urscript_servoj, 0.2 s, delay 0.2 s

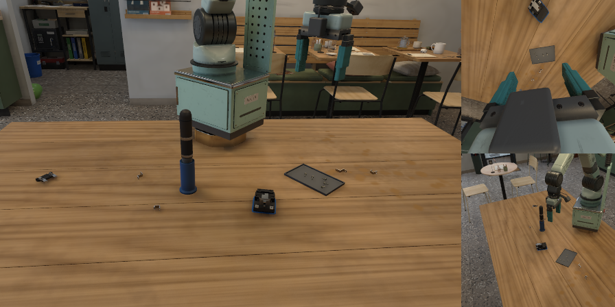R joints -63 23 14 101 -6 57 85, 135 414 336, 0 0 -100, -11 -99 0, 94. Camera 868 742 508, -70 -56 -45, -63 77 3
servoj([-1.0924, 0.3937, 0.2371, 1.7619, -0.1132, 0.9989, 1.4835])
rq_move(0)

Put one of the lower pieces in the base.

servoj([-1.0846, 0.4572, 0.0954, 1.8026, -0.0886, 0.8926, 1.8211])
rq_move(109)
